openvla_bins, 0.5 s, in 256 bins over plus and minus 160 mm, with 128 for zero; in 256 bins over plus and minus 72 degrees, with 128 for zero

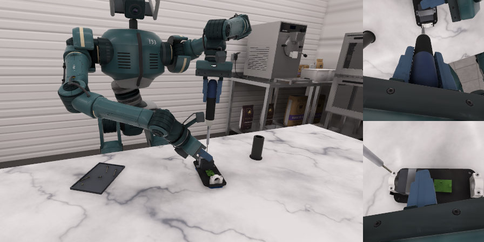R 86 118 677, 68 54 50, 40 29 -87, 0. L 99 -74 682, -4 95 30, -98 -10 17, 31. Base. Camera 373, 4 -95 -31

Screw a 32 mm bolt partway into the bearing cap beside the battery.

128 128 128 128 128 128 0 129 132 128 128 128 128 1 128 128 128
